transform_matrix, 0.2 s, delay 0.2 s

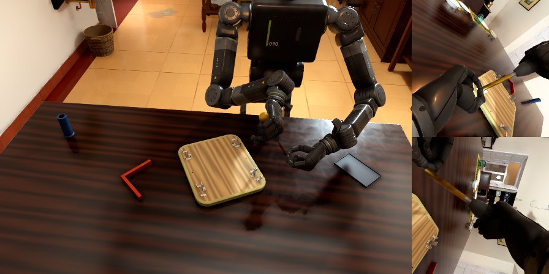R 551 -107 238, 48 -70 -52, 85 51 10, 0, tips 15 55 118, 24 47 125, 5 38 119, -10 39 73, -22 37 70. L 505 7 127, -19 -95 -23, -97 14 21, 0, tips 17 -40 107, 19 -51 108, 7 -45 63, -10 -43 56, -22 -42 51. Base. Camera 1299 -185 943, -73 -8 -68, -11 99 -1
right matrix: -0.200 0.855 0.479 0.551 0.493 0.510 -0.705 -0.107 -0.847 0.095 -0.524 0.238; gripper: 0.000; thumb: 0.015 0.055 0.118; index: 0.024 0.047 0.125; middle: 0.005 0.038 0.119; ring: -0.010 0.039 0.073; little: -0.022 0.037 0.070
left matrix: 0.163 -0.968 -0.190 0.505 -0.267 0.142 -0.953 0.007 0.950 0.206 -0.235 0.127; gripper: 0.000; thumb: 0.017 -0.040 0.107; index: 0.019 -0.051 0.108; middle: 0.007 -0.045 0.063; ring: -0.010 -0.043 0.056; little: -0.022 -0.042 0.051
base: 0.000 0.000 0.000

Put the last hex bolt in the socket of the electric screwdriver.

right matrix: -0.200 0.855 0.479 0.550 0.485 0.511 -0.710 -0.106 -0.851 0.090 -0.517 0.236; thumb: 0.015 0.065 0.112; index: 0.021 0.039 0.121; middle: 0.005 0.038 0.118; ring: -0.010 0.040 0.066; little: -0.021 0.039 0.060
left matrix: 0.161 -0.969 -0.189 0.505 -0.265 0.142 -0.954 0.005 0.951 0.203 -0.234 0.127; thumb: 0.020 -0.057 0.095; index: 0.022 -0.036 0.097; middle: 0.007 -0.045 0.062; little: -0.021 -0.042 0.051
